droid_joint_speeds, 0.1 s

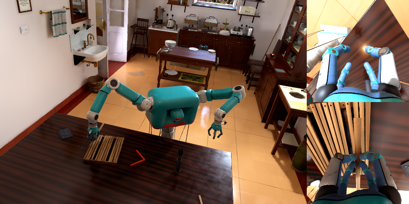R joints 41 137 -97 101 133 -47 119, 103 -705 886, -1 0 -100, -97 -26 1, 14, tips 0 -13 121, 15 0 122, 0 15 122, -15 0 122. L joints 111 70 -105 126 -76 67 122, 370 233 930, 0 0 -100, 63 78 0, 50, tips 0 32 124, 32 0 123, 0 -32 123, -32 0 123. Torso joints 382. Base. Camera 1590 -873 2069, -80 35 -49, 36 93 8

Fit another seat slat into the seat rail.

[-0.05, -0.21, 0.43, -0.04, -0.22, -0.16, 0.18, 1.00, 0.000, 0.000, 0.000, 0.000, 0.000, 0.000, 0.000, 0.000, 0.000, 0.000, 0.000, 0.000, 0.01, 0.35, -0.06, 0.28, -0.08, 0.02, 0.14, 0.60, 0.000, 0.000, 0.000, 0.000, 0.000, 0.000, 0.000, 0.000, 0.000, 0.000, 0.000, 0.000, 0.000, 0.000, 0.000, 0.00]
